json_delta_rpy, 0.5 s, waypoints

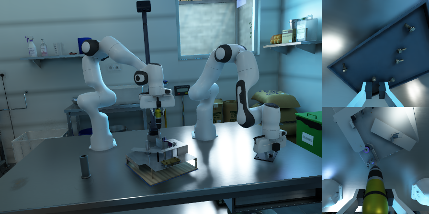R 301 17 264, 3 -1 -100, -1 -100 1, 34. L 487 594 19, 0 -1 -100, -29 96 0, 11. Camera 1630 -83 572, -98 9 -20, 10 99 -6

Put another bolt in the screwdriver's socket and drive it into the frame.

{"right": {"position": {"x": 0.0, "y": 0.1, "z": 1.0}, "rotation": {"roll": 0.1, "pitch": 0.1, "yaw": 0.1}, "grip": 0.31}, "left": {"position": {"x": 1.2, "y": -3.4, "z": -1.9}, "rotation": {"roll": 0.0, "pitch": 0.0, "yaw": -7.1}}}
